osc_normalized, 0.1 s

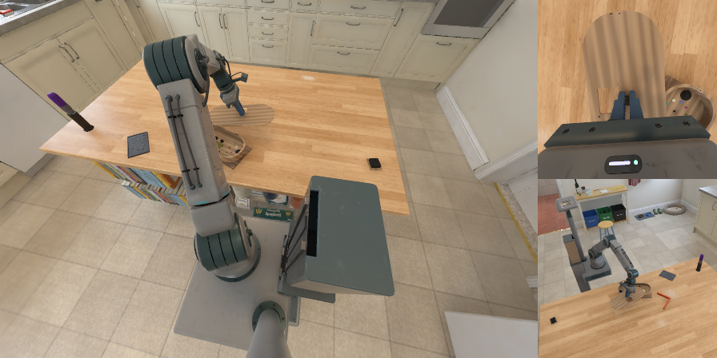R 181 -591 125, -33 -8 -94, -20 98 -2, 7. Base. Head -80 58. Camera -64 82 667, 9 -52 -85, -99 -17 0

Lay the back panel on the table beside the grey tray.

[0.000, 0.000, 0.000, 0.000, 0.000, 0.000, 1.00, 0.176, 0.000, 0.002, 0.000, 0.000]
